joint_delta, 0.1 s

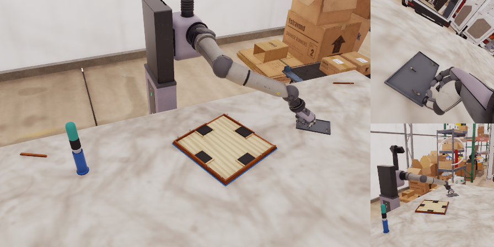R joints 78 102 82 76 -81 -36 22, 375 -609 26, 12 24 -96, 71 -70 -8, 4, tips 15 27 90, 15 51 92, 5 37 62, -8 34 55. Torso joints 676. Base. Camera -513 -1497 914, 27 74 -61, 94 -35 0

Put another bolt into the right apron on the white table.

R500496499496501499499501t500500501i500501500m500500500r500500500 B480500500
